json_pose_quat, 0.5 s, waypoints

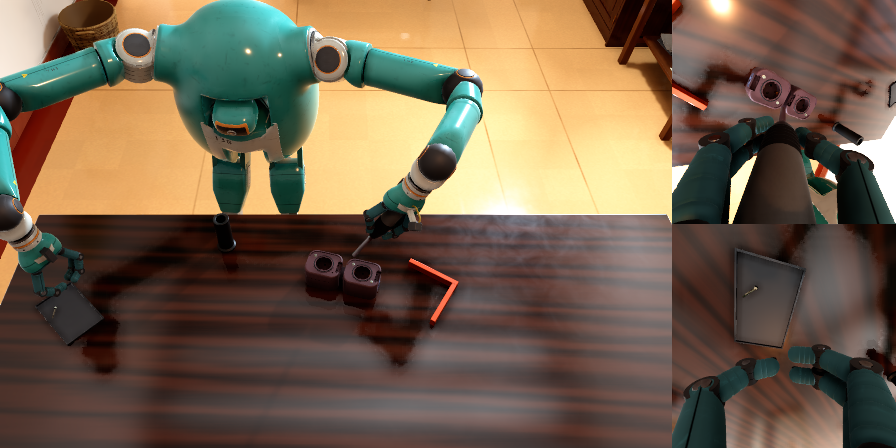R 560 -344 863, 7 24 -97, -90 44 4, 8, tips 0 -13 129, 12 12 131, -12 12 131. L 463 348 957, -1 -43 -90, 19 -89 42, 24, tips 0 20 145, 12 -19 147, -12 -23 147. Base. Camera 1255 255 1935, -64 0 -77, -1 100 1
{"right": {"position": [0.560, -0.344, 0.863], "rotation": [0.096, -0.523, 0.843, 0.085], "gripper": 0.008, "thumb": [0.000, -0.013, 0.129], "index": [0.012, 0.012, 0.131], "middle": [-0.012, 0.012, 0.131]}, "left": {"position": [0.463, 0.348, 0.957], "rotation": [0.217, 0.972, 0.092, -0.027], "gripper": 0.024, "thumb": [0.000, 0.020, 0.145], "index": [0.012, -0.019, 0.147], "middle": [-0.012, -0.023, 0.147]}, "base": [0.000, 0.000, 0.000]}

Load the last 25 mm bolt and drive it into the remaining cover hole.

{"right": {"position": [0.575, -0.394, 0.823], "rotation": [0.046, -0.170, 0.984, 0.037], "index": [0.012, 0.013, 0.131]}, "left": {"position": [0.462, 0.348, 0.957], "rotation": [0.216, 0.972, 0.092, -0.027], "gripper": 0.009, "thumb": [0.000, 0.002, 0.137], "index": [0.012, -0.003, 0.141], "middle": [-0.012, -0.006, 0.141]}, "base": [-0.001, 0.001, 0.000]}
